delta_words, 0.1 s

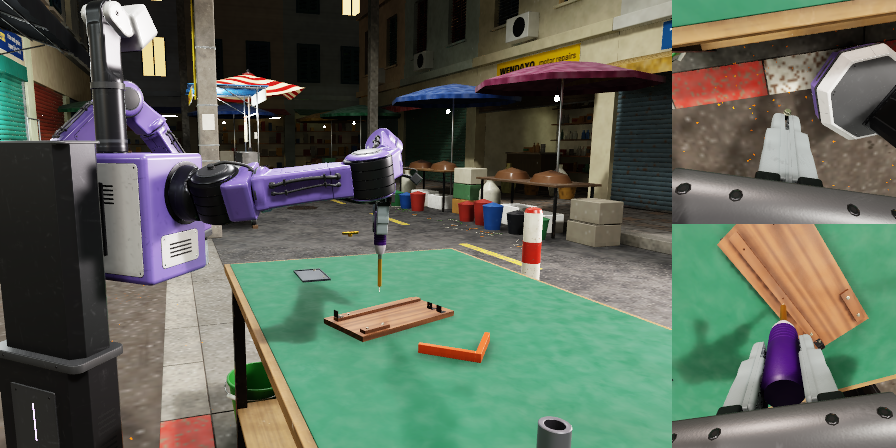R 112 213 1301, -4 100 -1, 14 0 -99, 31. L -400 342 1502, 8 100 -4, -2 -4 -100, 2. Base. Camera 1203, 0 15 99, 100 0 0

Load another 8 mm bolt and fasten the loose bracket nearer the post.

R down 24 close 10 L right 61 near 34 tipnear 3 cw 6 tipright 9 close 2 B500500500
